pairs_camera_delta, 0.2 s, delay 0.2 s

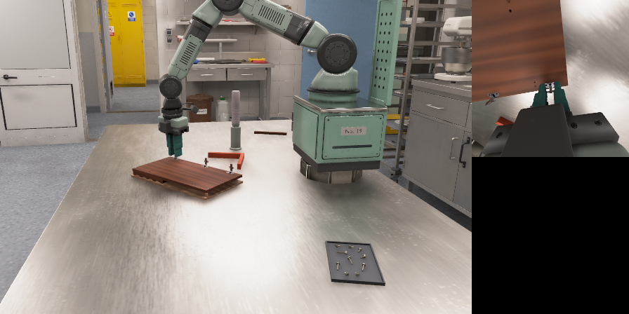R -204 -17 1399, 2 94 34, -79 -19 58, 17. Camera 443, 0 -96 -29

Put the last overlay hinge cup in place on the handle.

position x=+1 y=+2 z=+2 rotation rx=-2.1 ry=-0.5 rz=+1.8 grip=-6
